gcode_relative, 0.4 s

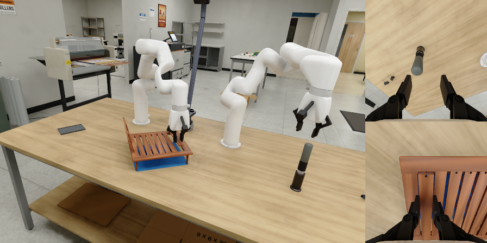R 373 114 128, 4 4 -100, 68 -73 0, 24. L 331 677 293, -1 -4 -100, -48 -88 4, 56. Camera 1315 540 646, -85 -37 -38, -42 91 5

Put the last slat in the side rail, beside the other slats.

T1 G91 G1 X0.0 Y0.1 Z0.0 A0.0 B0.0 C0.0 S19.1
T2 G91 G1 X0.9 Y21.5 Z-16.7 A1.3 B-0.8 C-0.9 S56.0
